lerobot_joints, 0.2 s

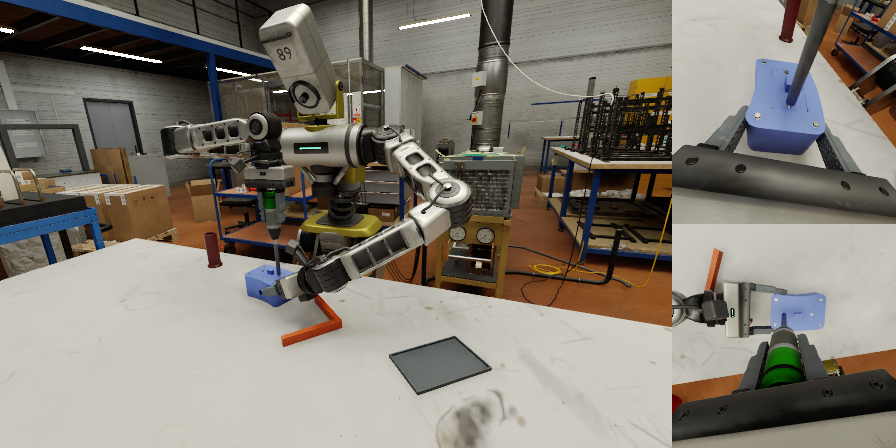R joints 96 12 -84 105 -83 95 -88, 347 23 218, 2 0 -100, 3 -100 0, 35. L joints 60 44 -94 92 -38 50 -100, 354 36 41, -30 -86 -42, -94 33 0, 81. Torso joints 373. Base. Camera 934 491 406, -86 -44 -28, -44 90 -5
{"right_j1.pos": 95.9, "right_j2.pos": 11.9, "right_j3.pos": -84.5, "right_j4.pos": 105.0, "right_j5.pos": -83.4, "right_j6.pos": 95.1, "right_j7.pos": -88.2, "right_grip.pos": 31, "left_j1.pos": 59.9, "left_j2.pos": 43.7, "left_j3.pos": -94.1, "left_j4.pos": 91.7, "left_j5.pos": -38.0, "left_j6.pos": 50.2, "left_j7.pos": -100.4, "left_grip.pos": 74, "t1.pos": 373.1, "forward.pos": 0.0, "left.pos": 0.0, "turn_left.pos": 0.0}

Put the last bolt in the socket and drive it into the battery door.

{"right_j1.pos": 95.7, "right_j2.pos": 11.9, "right_j3.pos": -84.6, "right_j4.pos": 105.1, "right_j5.pos": -83.6, "right_j6.pos": 95.0, "right_j7.pos": -88.2, "right_grip.pos": 22, "left_j1.pos": 59.6, "left_j2.pos": 43.5, "left_j3.pos": -94.1, "left_j4.pos": 91.3, "left_j5.pos": -38.0, "left_j6.pos": 50.2, "left_j7.pos": -100.7, "left_grip.pos": 65, "t1.pos": 373.0, "forward.pos": 0.0, "left.pos": 0.0, "turn_left.pos": 0.0}
